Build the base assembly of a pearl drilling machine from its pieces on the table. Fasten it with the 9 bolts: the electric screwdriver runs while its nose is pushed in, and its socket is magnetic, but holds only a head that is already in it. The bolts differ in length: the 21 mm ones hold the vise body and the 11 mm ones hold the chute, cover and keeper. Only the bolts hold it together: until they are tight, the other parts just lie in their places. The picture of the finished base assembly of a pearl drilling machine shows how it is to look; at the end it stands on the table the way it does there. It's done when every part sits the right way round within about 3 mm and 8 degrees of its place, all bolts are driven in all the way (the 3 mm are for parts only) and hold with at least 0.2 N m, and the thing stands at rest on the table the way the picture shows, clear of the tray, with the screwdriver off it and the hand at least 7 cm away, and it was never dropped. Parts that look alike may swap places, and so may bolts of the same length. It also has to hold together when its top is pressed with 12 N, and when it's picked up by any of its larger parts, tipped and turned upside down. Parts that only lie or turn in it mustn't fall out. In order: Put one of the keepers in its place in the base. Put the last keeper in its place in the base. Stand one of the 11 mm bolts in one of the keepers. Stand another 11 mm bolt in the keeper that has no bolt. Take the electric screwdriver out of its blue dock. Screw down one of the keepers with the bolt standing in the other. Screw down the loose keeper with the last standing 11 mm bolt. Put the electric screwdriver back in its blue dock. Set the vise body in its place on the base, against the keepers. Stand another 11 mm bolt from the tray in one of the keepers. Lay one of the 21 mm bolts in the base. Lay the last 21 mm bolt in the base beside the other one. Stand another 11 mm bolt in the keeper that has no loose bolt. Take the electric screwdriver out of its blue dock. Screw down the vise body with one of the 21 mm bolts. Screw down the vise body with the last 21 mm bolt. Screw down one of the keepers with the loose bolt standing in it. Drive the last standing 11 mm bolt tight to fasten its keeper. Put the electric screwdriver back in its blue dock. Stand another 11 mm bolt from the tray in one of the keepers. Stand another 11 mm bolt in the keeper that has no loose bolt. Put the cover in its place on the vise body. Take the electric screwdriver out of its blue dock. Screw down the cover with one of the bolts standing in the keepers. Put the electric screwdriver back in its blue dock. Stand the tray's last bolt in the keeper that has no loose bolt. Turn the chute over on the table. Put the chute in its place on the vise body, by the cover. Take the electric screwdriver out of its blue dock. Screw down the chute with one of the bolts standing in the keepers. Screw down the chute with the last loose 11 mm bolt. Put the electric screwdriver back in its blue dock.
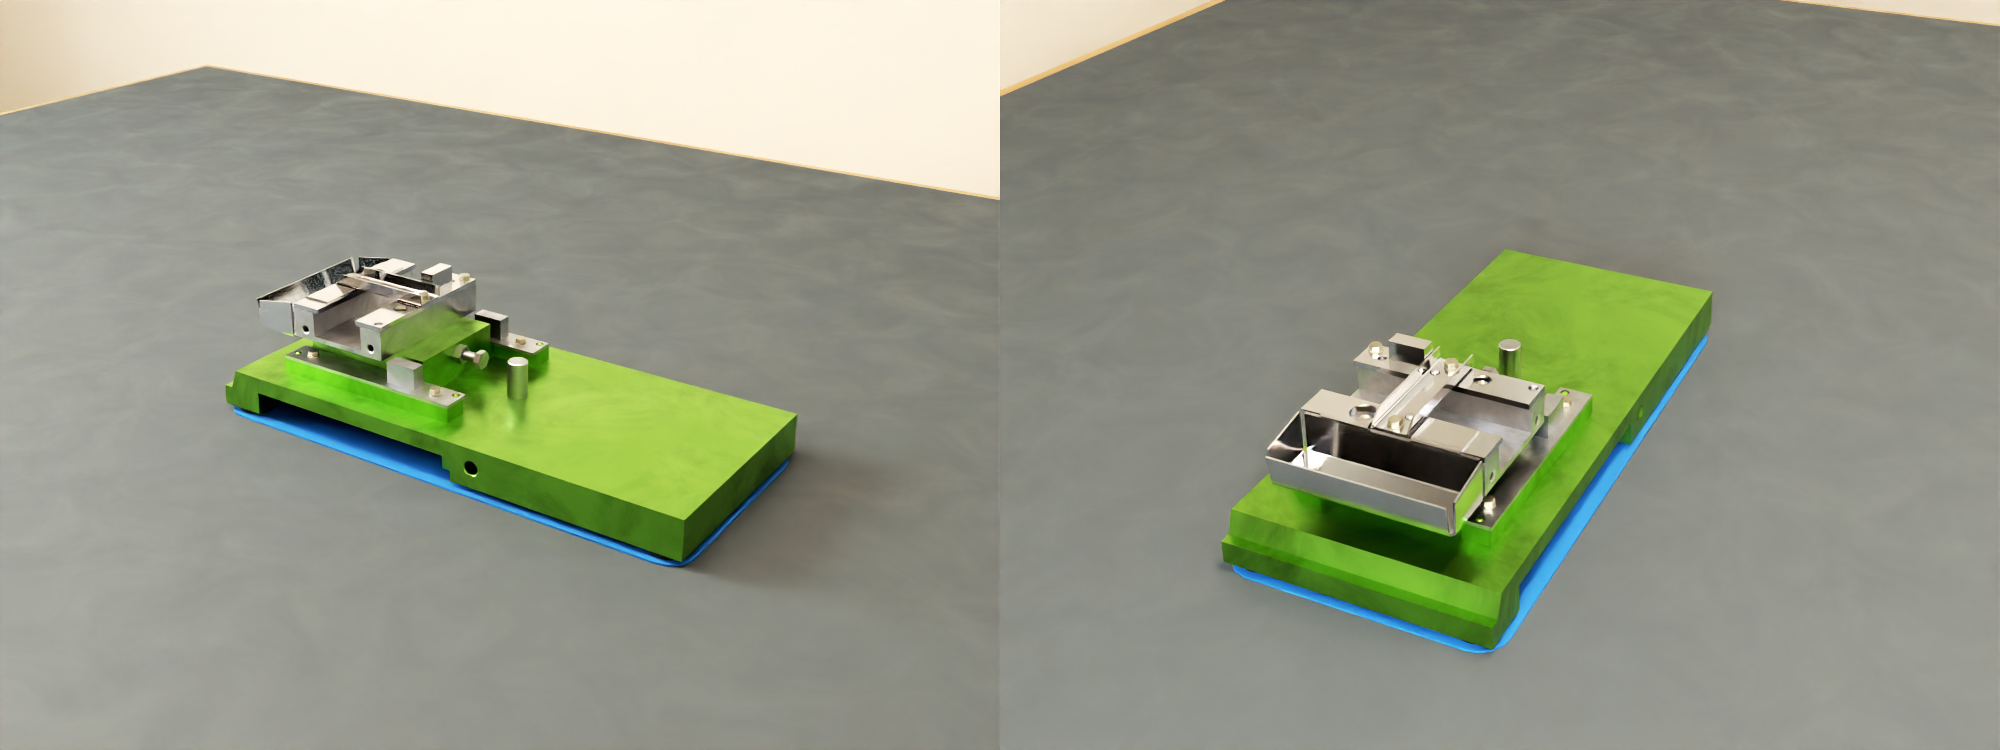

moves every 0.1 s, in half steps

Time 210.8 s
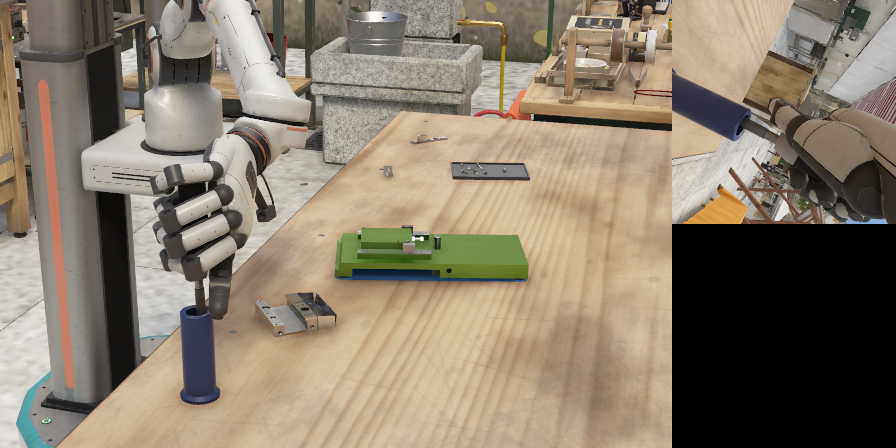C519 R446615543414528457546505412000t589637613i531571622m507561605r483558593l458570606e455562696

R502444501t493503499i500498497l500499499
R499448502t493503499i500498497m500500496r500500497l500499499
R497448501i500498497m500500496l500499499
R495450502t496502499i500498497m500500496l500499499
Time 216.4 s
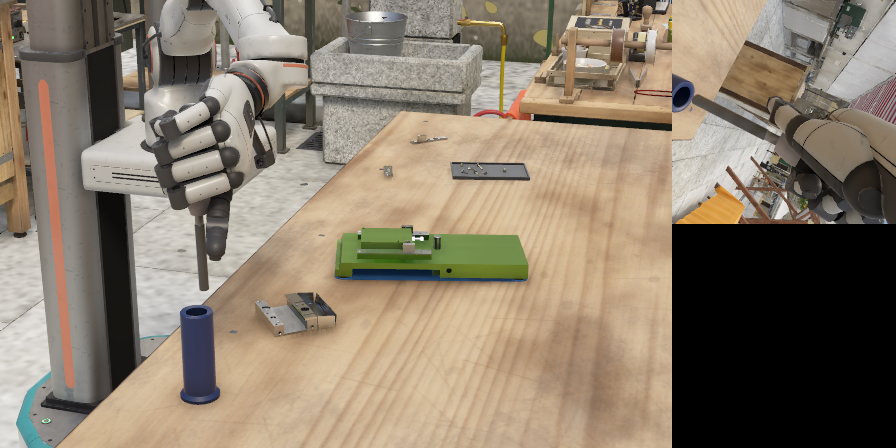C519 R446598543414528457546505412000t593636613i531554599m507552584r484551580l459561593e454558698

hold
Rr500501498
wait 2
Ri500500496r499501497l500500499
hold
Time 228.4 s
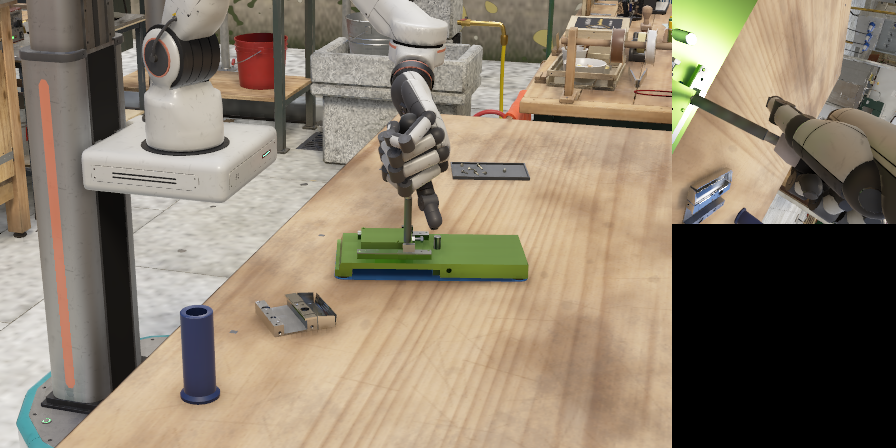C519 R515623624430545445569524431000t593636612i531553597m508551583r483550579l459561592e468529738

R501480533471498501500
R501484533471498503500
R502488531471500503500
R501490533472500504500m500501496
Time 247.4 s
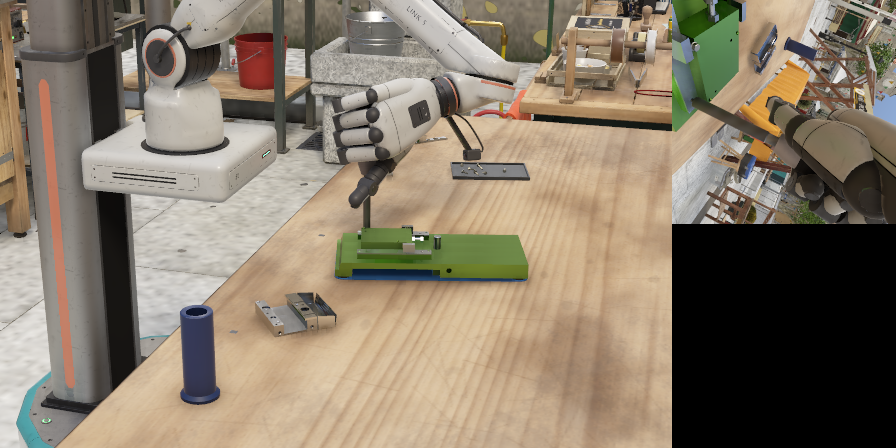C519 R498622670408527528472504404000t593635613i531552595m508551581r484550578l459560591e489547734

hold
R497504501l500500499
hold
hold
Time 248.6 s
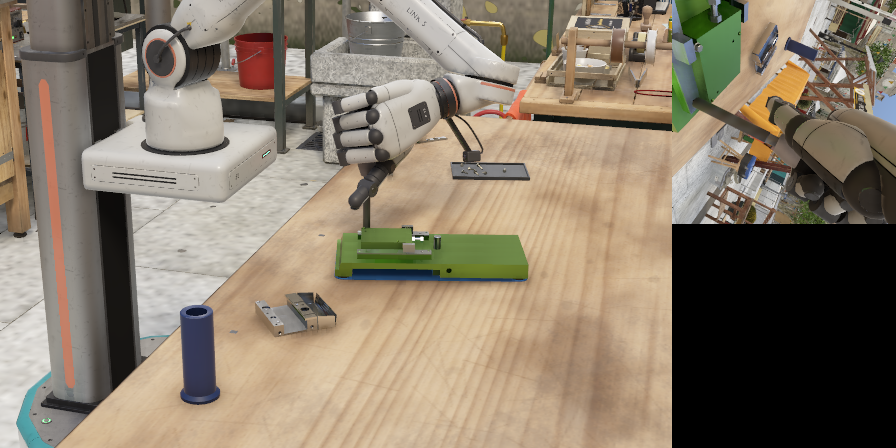C519 R498622670408527528472504404000t593635613i531552595m508551581r484550578l459559591e489547734

hold
R500504500
hold
hold
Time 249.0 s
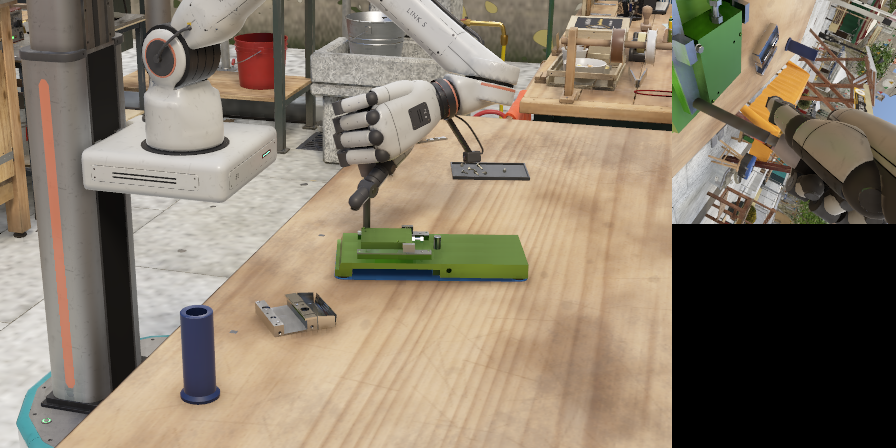C519 R498622670408527528472504404000t593635613i531552595m508551581r484550578l459559591e489547733

hold
R497504501
hold
hold
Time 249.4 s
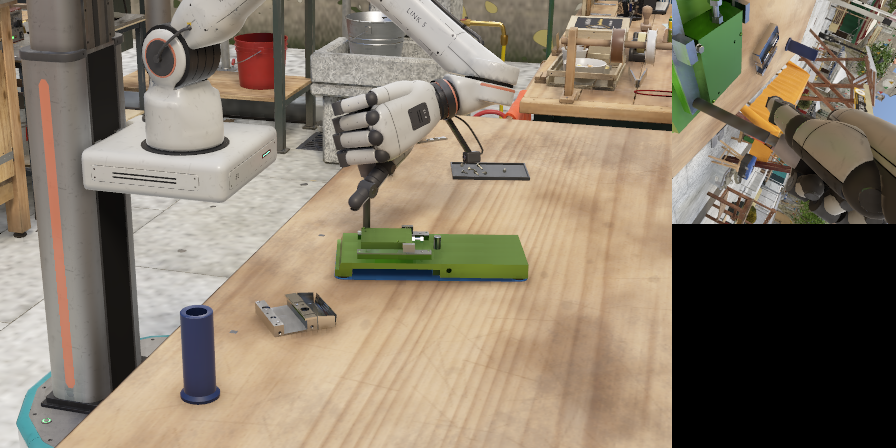C519 R498622670408528528472504404000t593635613i531552595m508551581r484550578l459559591e489547733

hold
R499504502
hold
hold
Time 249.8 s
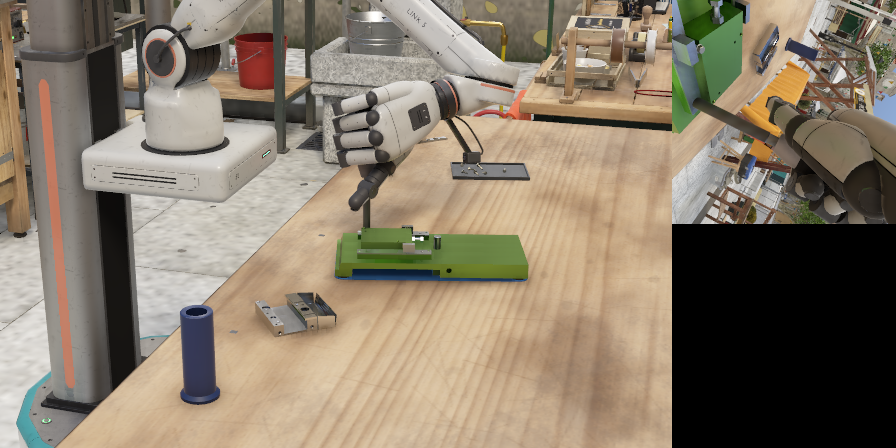C519 R498623670408527528472504404000t593635613i531552596m508551581r484550578l459560591e489547733

Rr499501497
hold
hold
hold
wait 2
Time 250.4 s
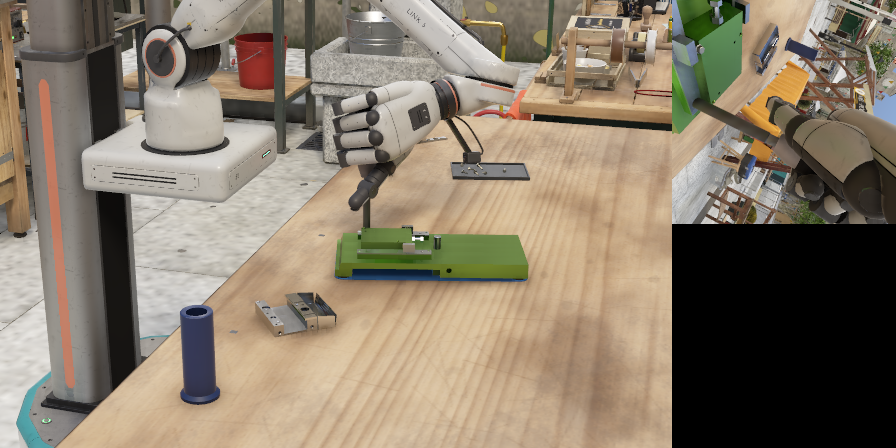C519 R498623670408528528472504404000t593635613i531552596m508551581r483550577l459559591e489547733

hold
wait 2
R497496501
R499486502
R499478502
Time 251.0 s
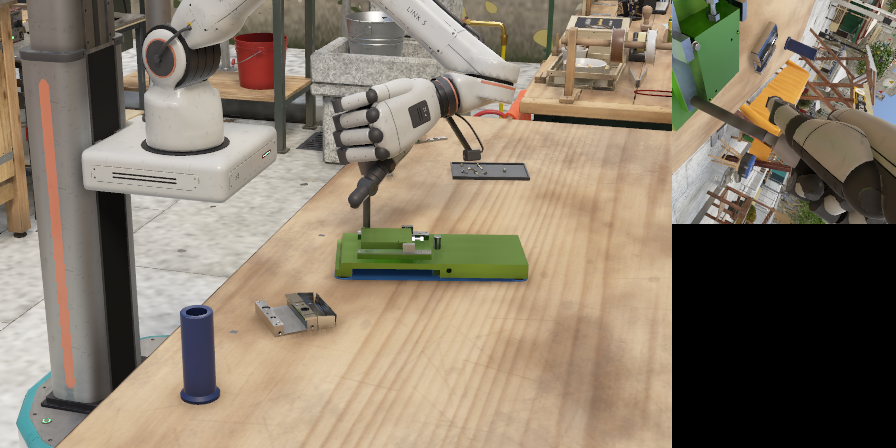C519 R498621670408527528472504404000t593635613i531552595m508551581r483550577l459559591e489547734

R497474501
R497480501
R497490501
hold
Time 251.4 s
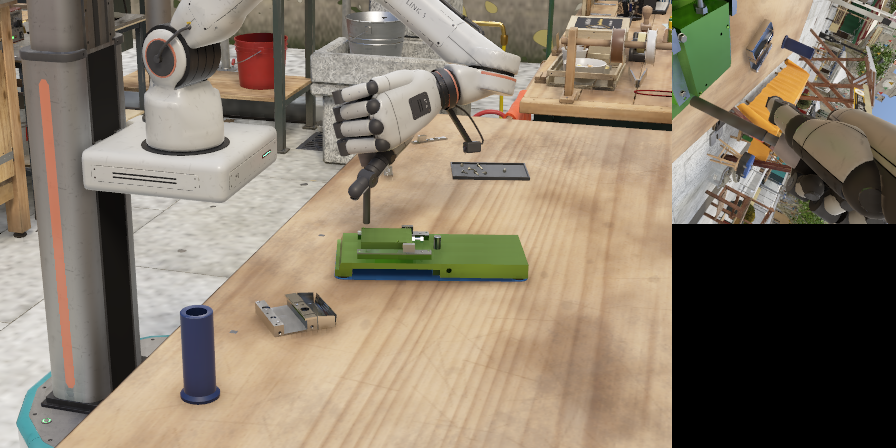C519 R498618670408527528472504404000t593635613i531552595m508551581r483550577l459559591e488545734

hold
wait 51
R498496499
R500482494500492496500
R504470486501482492500
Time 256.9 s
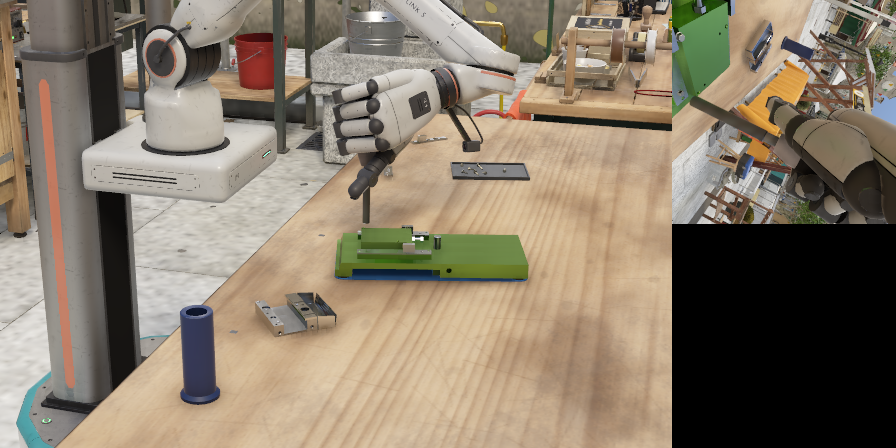C519 R498617669407527526474505404000t593635613i531552595m508551581r483550577l459559591e487544735

R502472479505474489500
R500484474505470487500
R499492471505468487500
R500494470506466485500
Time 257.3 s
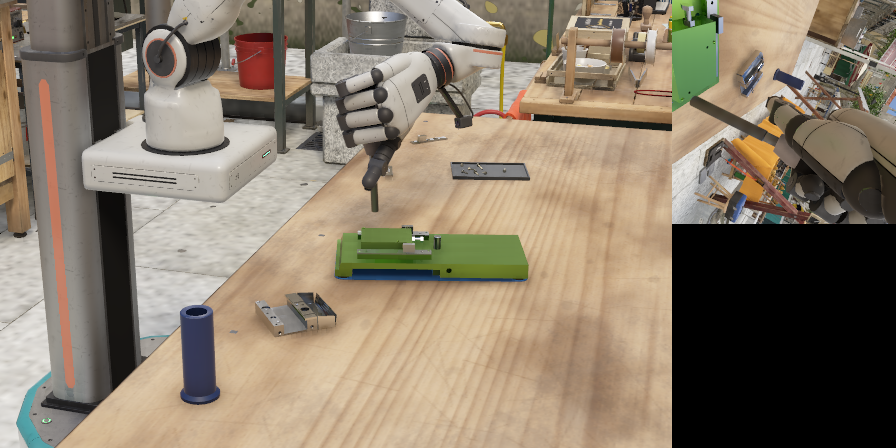C519 R498613663406532508495510401000t593635613i531552595m508551581r483550577l459559591e481536740

R502498468508466486500
R505500467508466486500
R510502467509466489500
R511502468509466489500
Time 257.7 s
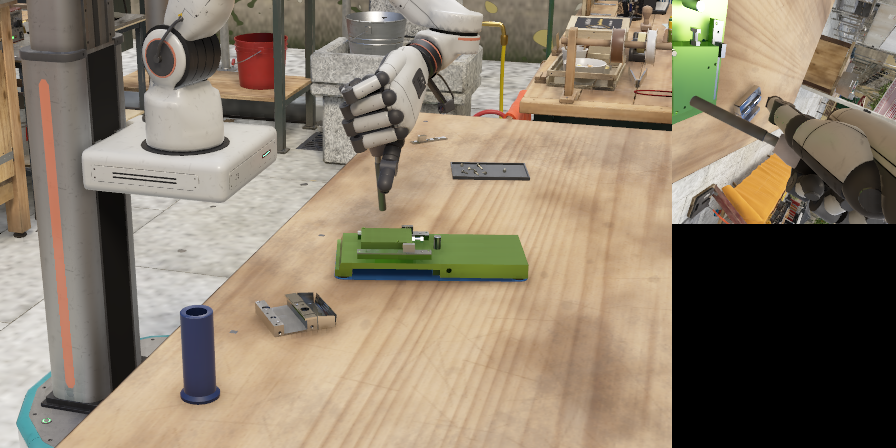C519 R500614654408538488520517404000t593635613i531552595m508551581r483550577l459559591e474530743

R515502469509466489500
R518502468511466489500
R521506470513466490500
R524510469513466490500i500500496
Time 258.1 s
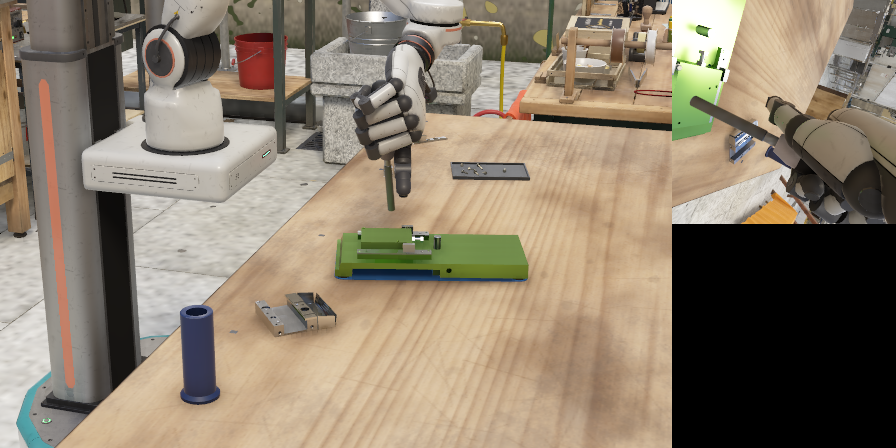C519 R505616646416544470544524413000t593635613i531552595m508551581r483550577l459559591e468526745

R527510468512466492500
R531508467511466494500
R532512470510468496500
R532516476510474496500
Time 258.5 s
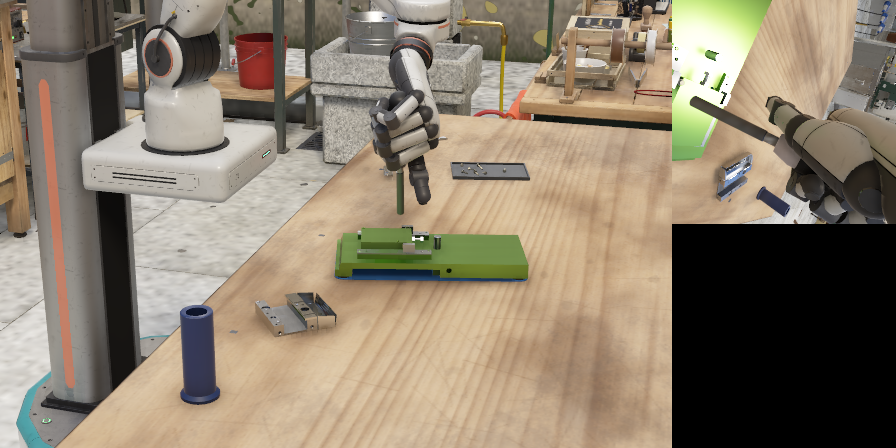C519 R512619638425549455563530429000t593635613i531551595m508551581r483550577l459559591e465525745

R522518483508482497500
R512516492504490495500
R505510498
hold
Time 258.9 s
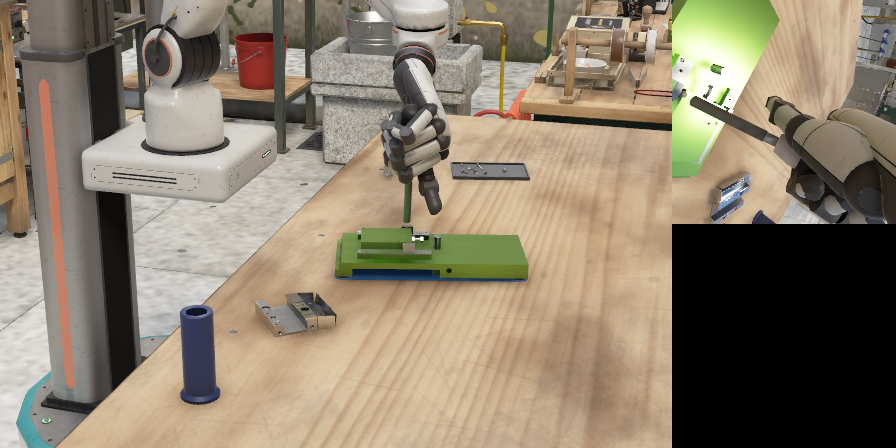C519 R516623635430551451569532435000t593635613i531551595m508551581r483550577l459559591e466526743

R499498502
hold
hold
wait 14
R499498502
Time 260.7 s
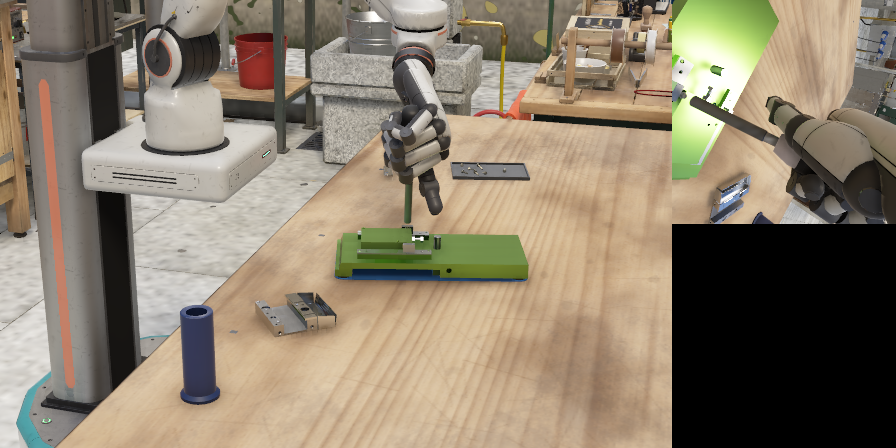C519 R516624635430552450569532435000t593635613i531551595m508551581r483550577l459559591e466526743

R498502504
R498506506
R497506503
hold
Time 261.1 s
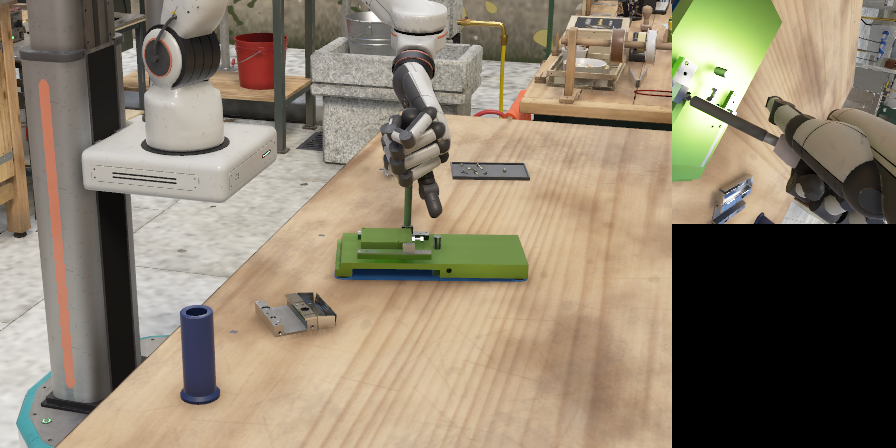C519 R516625636430552450569532435000t593635613i531551595m508551581r483550577l459559591e466526743

R499500497
R499502497
R499502497
R498502499
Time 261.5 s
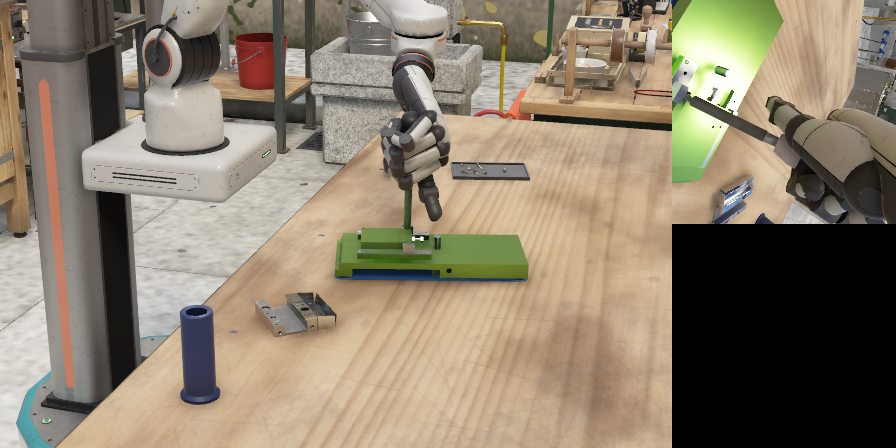C519 R516626635430552451569532435000t593635613i531551595m508551581r483550577l459559591e467527742

R498500499
R498502499
R499496502
R498496504
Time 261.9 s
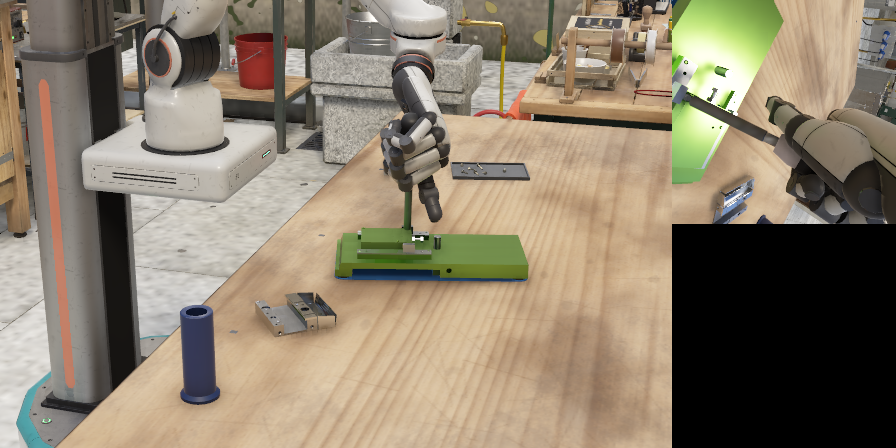C519 R516626635430552451569532436000t593635613i531551595m508551580r483550577l459559591e467527742

hold
hold
hold
hold
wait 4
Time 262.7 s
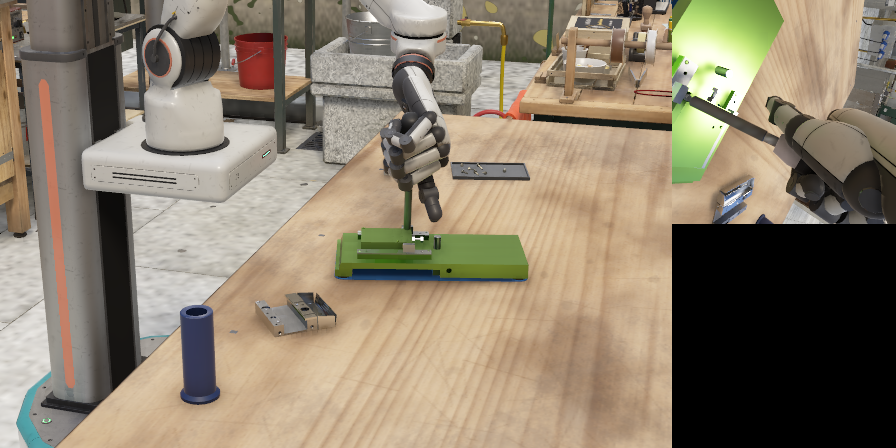C519 R516626635430552451569532435000t593635613i531551595m508551580r483550577l459559591e467527742

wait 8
R497498503500500500500
hold
hold
R498498504
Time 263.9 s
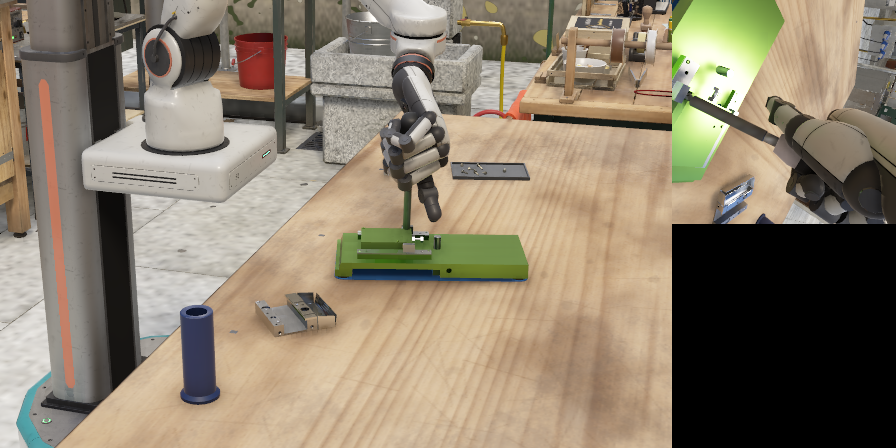C519 R516626635430552451569532435000t593635613i531551595m508551580r483550577l459559591e467527742

R500498504
hold
R501498503
R501498503
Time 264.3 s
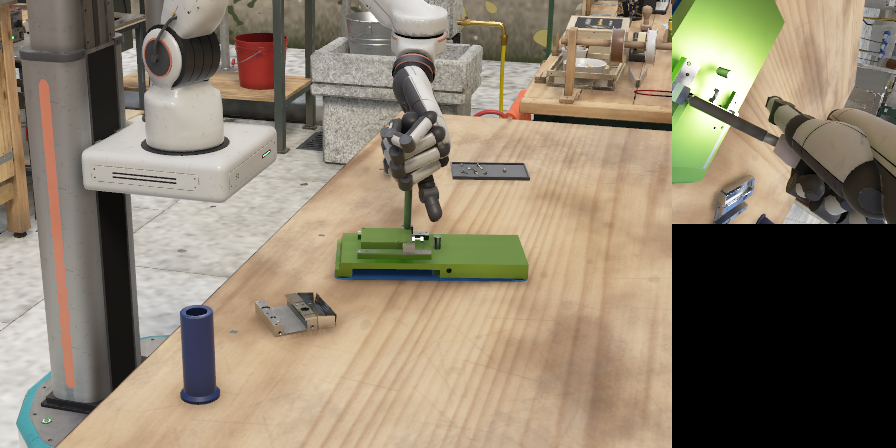C519 R516626635430552451569532435000t593635613i531551595m508551580r483550577l459559591e467527742

R500498504
hold
R498498504
R497498503
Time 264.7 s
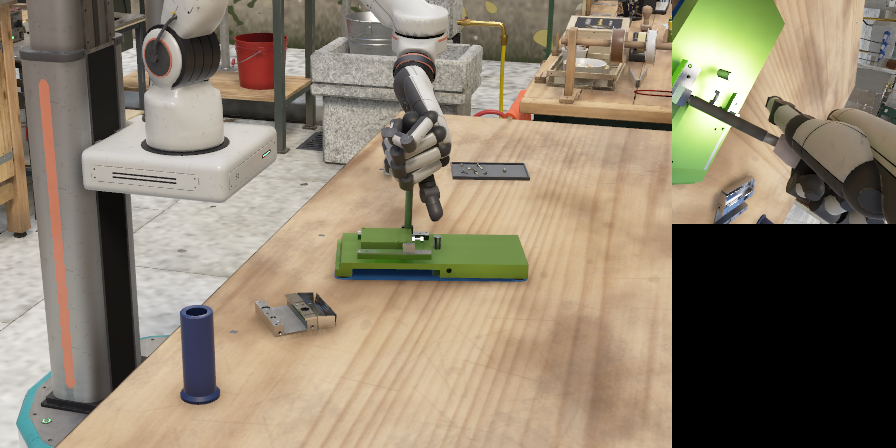C519 R516626636430552451569532435000t593635613i531551595m508551580r483550577l459559591e467526742

R494496504
R494498504
R494498504
hold
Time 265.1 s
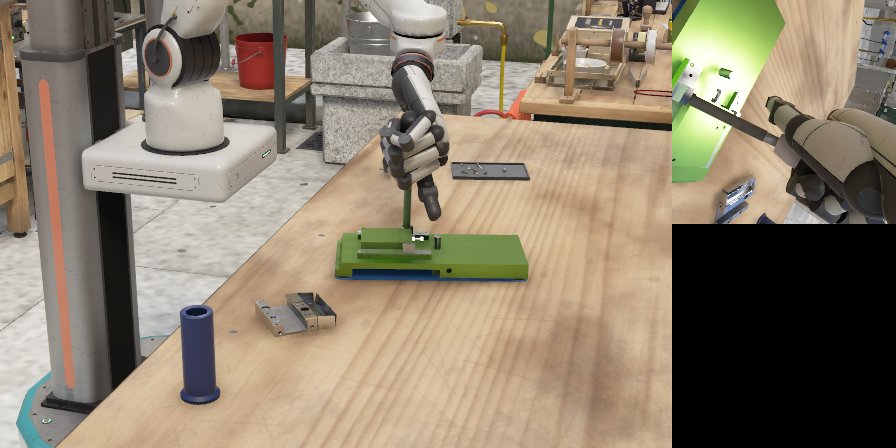C519 R516626636430552451569532435000t593635613i531551595m508551580r483550577l460559591e466526743

hold
R498498504
hold
hold
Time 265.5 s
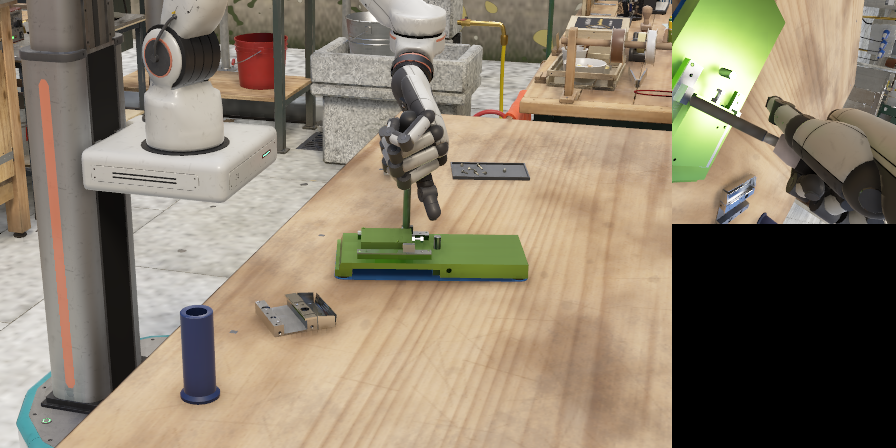C519 R515626637430552451569532435000t593635613i531551595m508551580r483550577l460559591e466526743

Rl500500498
hold
R498498504
hold
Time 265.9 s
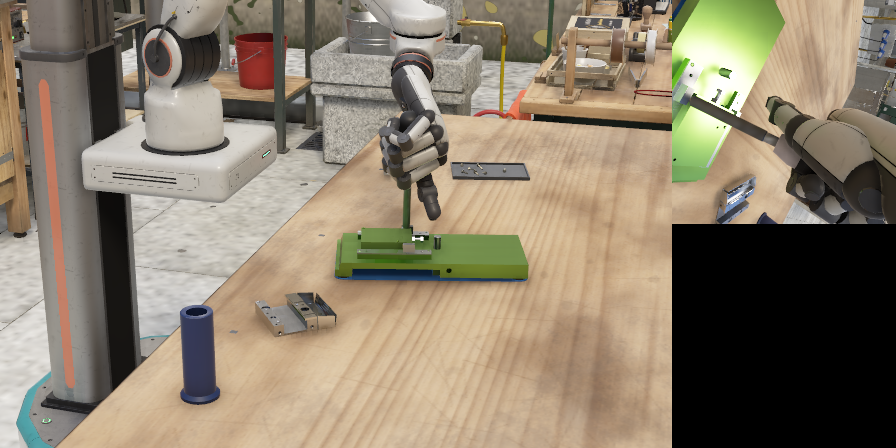C519 R515626637430552451569532435000t593635613i531551595m508551580r483550577l460559590e466526743

hold
hold
R500494506497498501500
R500488515488498502500
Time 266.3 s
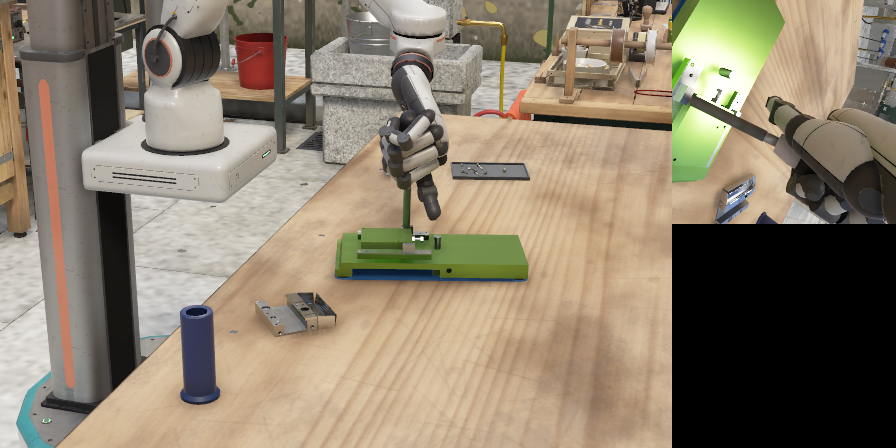C519 R516626637430551450569531435000t593635613i531551595m508551580r483550577l460559590e466526743

R499484523480498500500
R500482526478498500500
R500482526478498501500
R501484524478498501500
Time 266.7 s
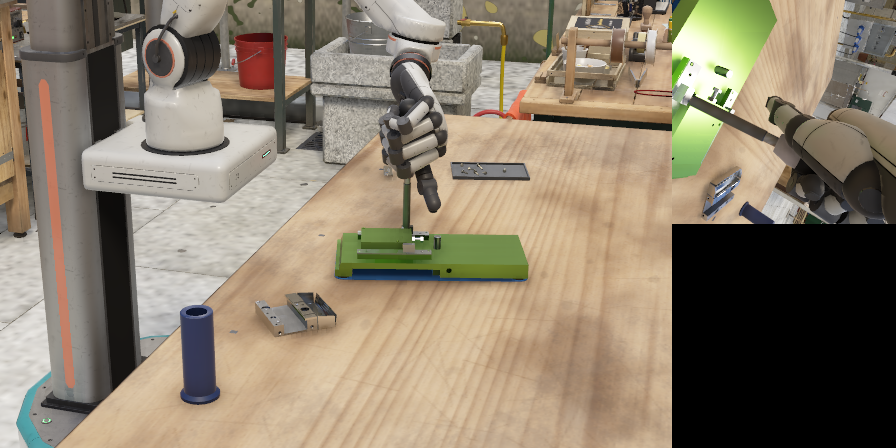C519 R516622641430542442569520431000t593635613i531551595m508551580r483550577l460559590e466525747

R498486525478498501500
R498488525480500502500
R499490519484500502500
R498494506491500501500
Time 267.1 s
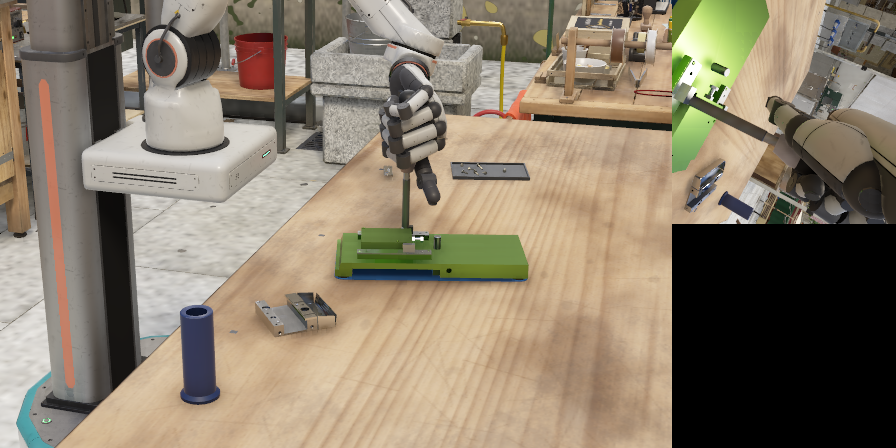C519 R516620645430532436570510429000t593635613i531551595m508551580r483550577l460559590e467525750

hold
R497498497
hold
hold
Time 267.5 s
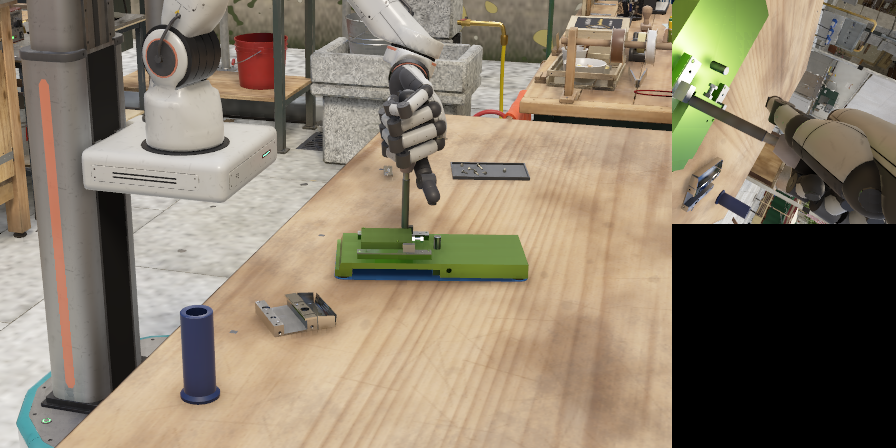C519 R516620645430531436570510429000t593635613i531551594m508550580r483550577l460559590e468525749

hold
hold
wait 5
R497502501
R497506501
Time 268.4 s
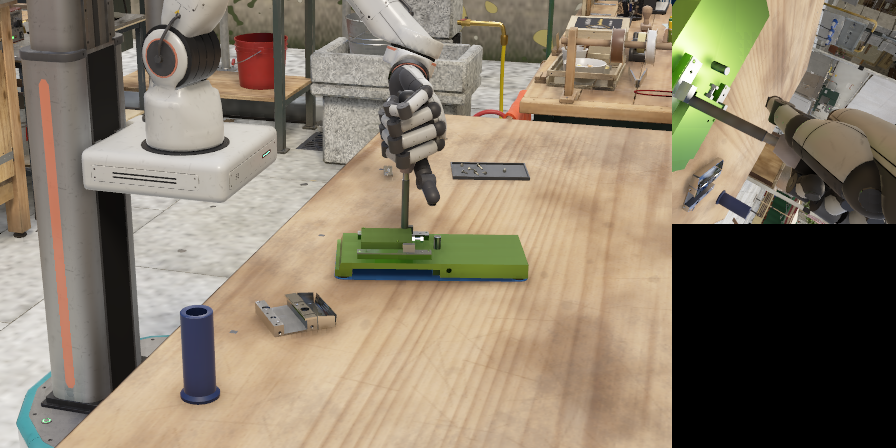C519 R516620645430531436570510429000t593635613i531551594m508550580r483550577l460559590e468525749

R497510501
hold
hold
hold
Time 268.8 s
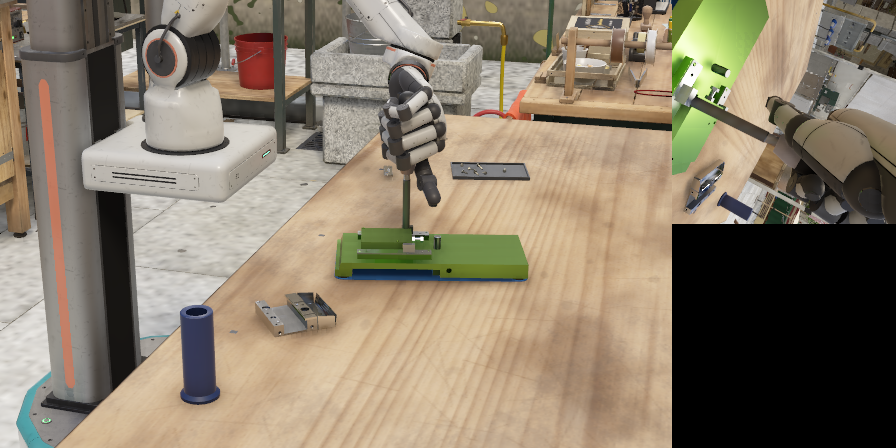C519 R516621645431533436570509429000t593635613i531551594m508550580r483550577l460559590e468525749

R497506501
hold
hold
R496504500
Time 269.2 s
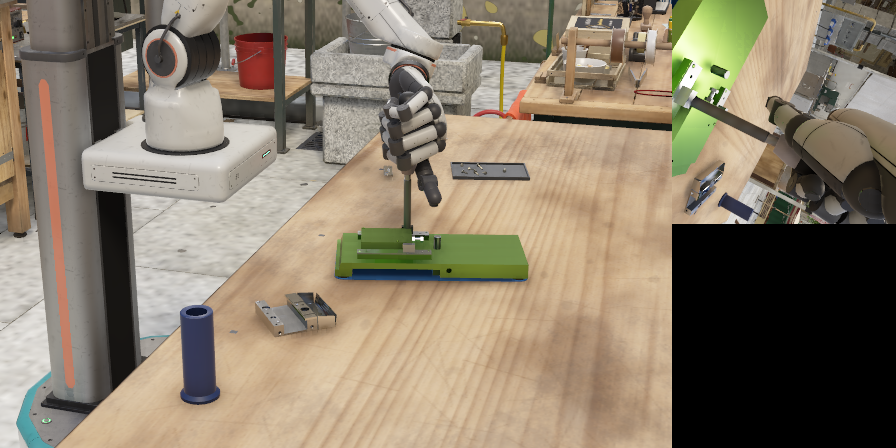C519 R516621645431533436570509429000t593635613i531551594m508550580r483550577l460559590e468525749

hold
R496504500498500504500
hold
hold
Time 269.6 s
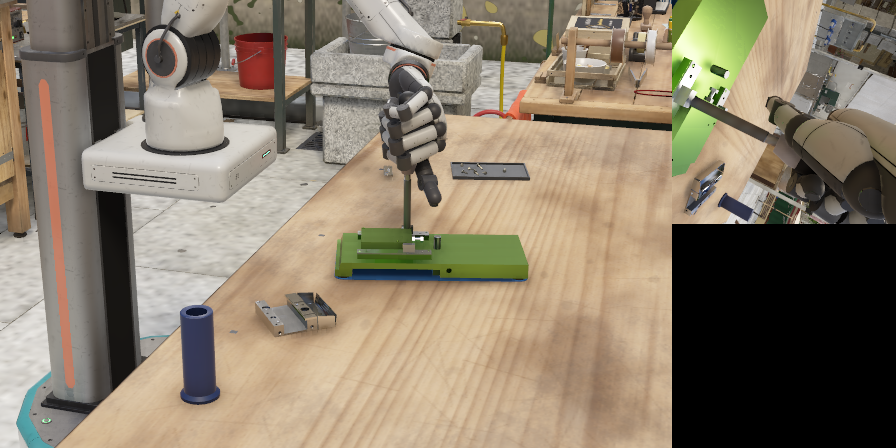C519 R516621645431533436570509429000t593635613i531551594m508550580r483550577l460559590e468525749

R496498500
R496486500
R498476499
R503468497
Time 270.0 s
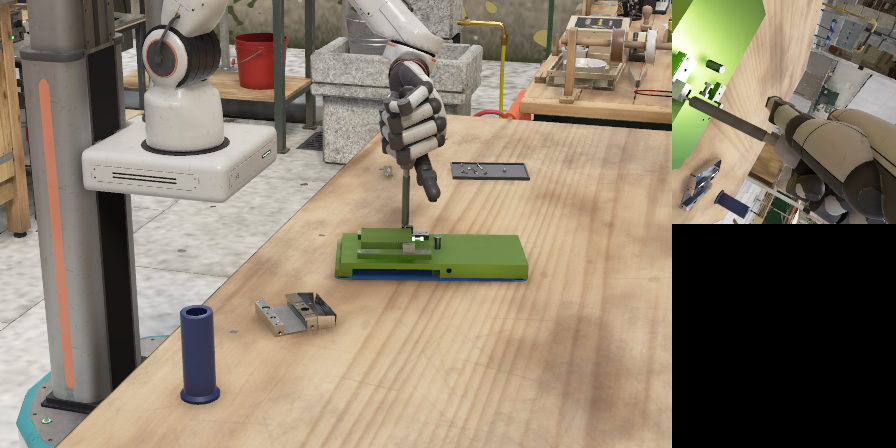C519 R516618645430532436570510429000t593635613i531551594m508550580r483550577l460559590e467524750

R504472495
hold
hold
R497498501
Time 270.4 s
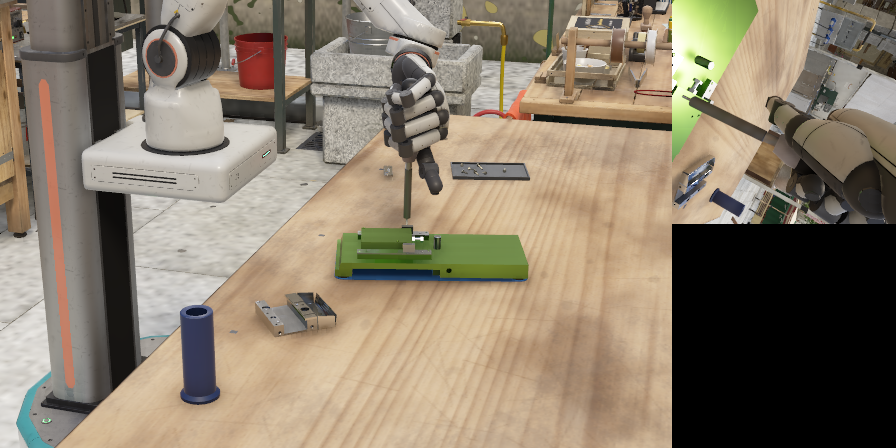C519 R516615644430531436570510429000t593635613i531551594m508550580r483550577l460559590e466524750

hold
hold
hold
hold
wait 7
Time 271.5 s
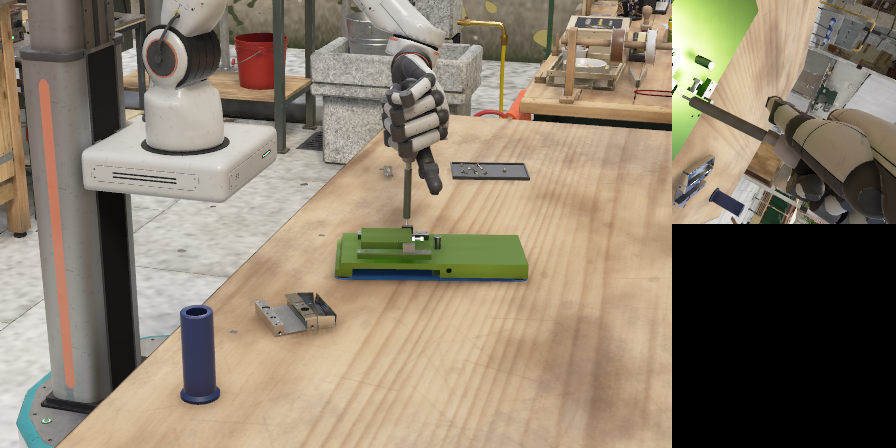C519 R516615644430531436570510429000t593635613i531551594m508550580r483550577l460559590e466524750

hold
hold
hold
hold
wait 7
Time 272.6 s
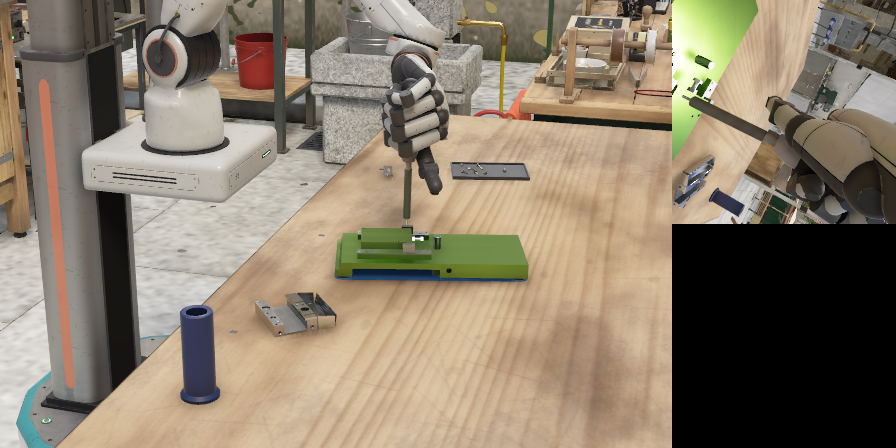C519 R516615644430531436570510429000t593635613i531551594m508550580r483550577l460559590e466524750

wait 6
R498496499
R499488487507492499500
R499480471514482502500
R501480457518476503500
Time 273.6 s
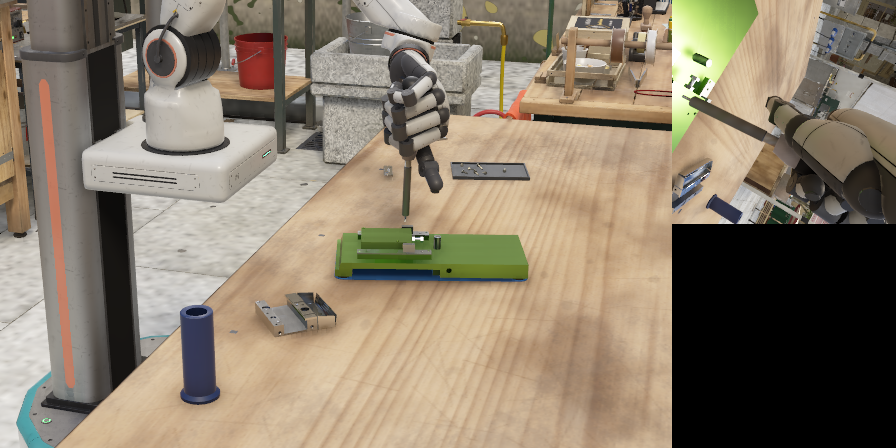C519 R517613641434533433574514434000t593635613i531551594m508550580r483550577l460559590e463522750

R505492452520470504500
R512498455520466504500
R516498463518464503500
R518498468514464502500
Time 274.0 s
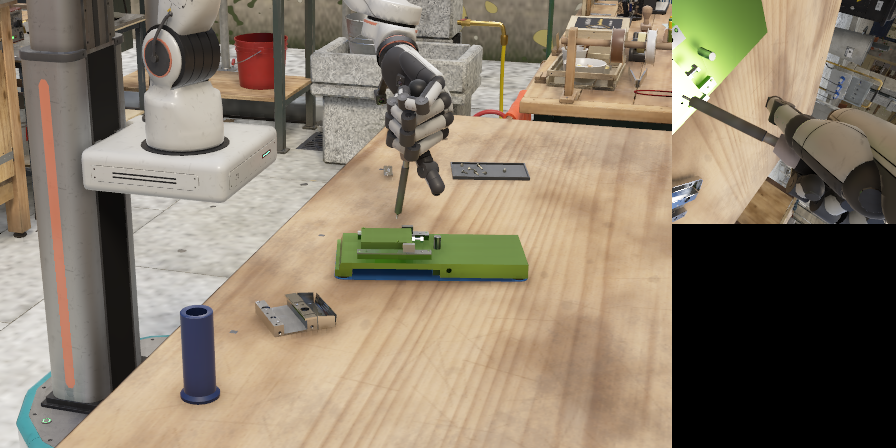C519 R520614631448539424585526455000t593635613i531551594m508550580r483550577l460559590e457521749

R517500470513462499500
R515500474513462499500
R513500479512462498500
R513502484510460498500
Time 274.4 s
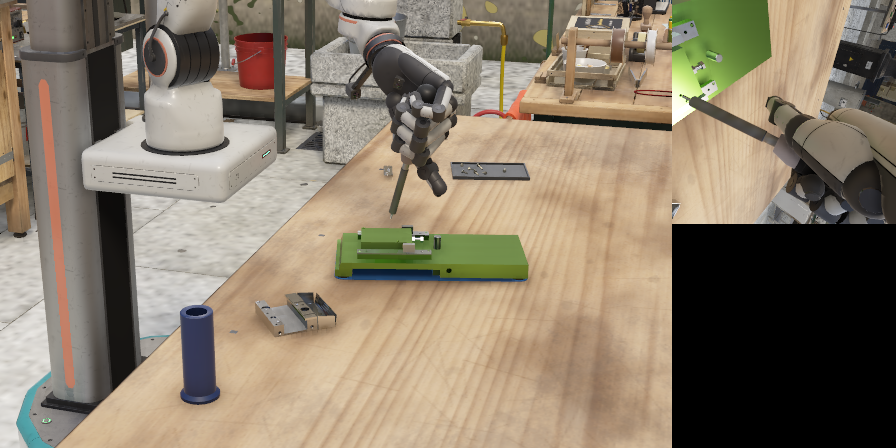C519 R525615624469545416593531482000t593635613i531551594m508550580r483550577l460559590e453520747

R514504488508460497500
R513502490504460495500
R509500495502460494500
R504502500503460493500
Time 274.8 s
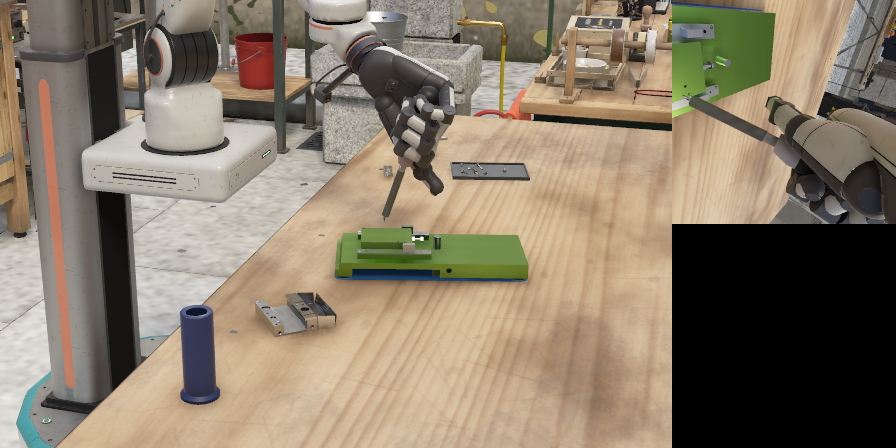C519 R530616622495548412595530510000t593635613i531551594m508550580r483550577l460559590e450520745

R501504503501460492500
R498502506499462491500
R496502505498462490500
R490506504496464490500
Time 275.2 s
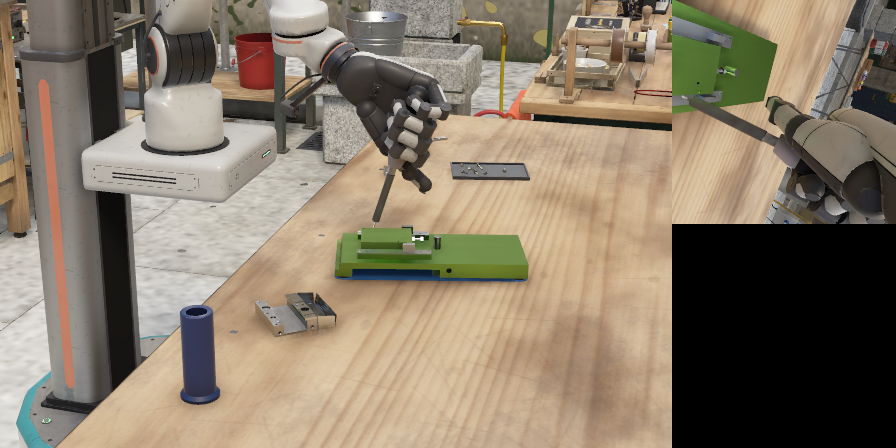C519 R531616623523546414590525537000t593635613i531551594m508550580r483550577l460559590e447520742

R486514503496468490500r500501497
R487518499499480493500
R494520493503494497500
R500514496
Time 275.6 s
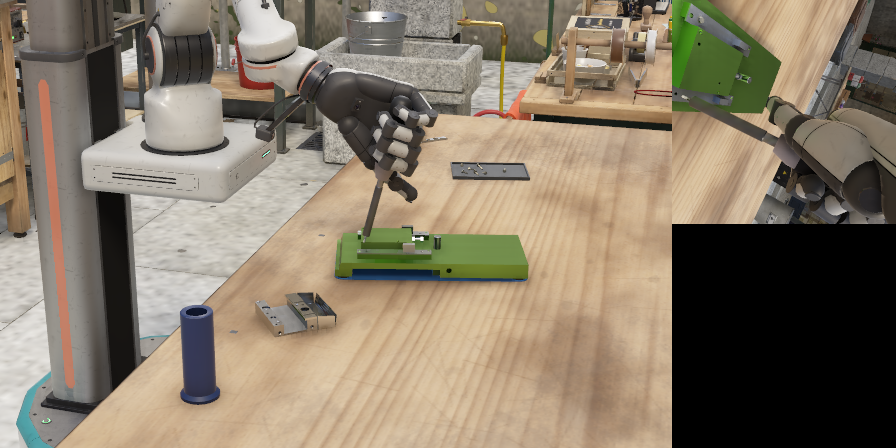C519 R530620622538543418584521550000t593635613i531551594m508550580r484549576l460559590e446523736

Ri500500496
hold
R497496503501500503500
hold
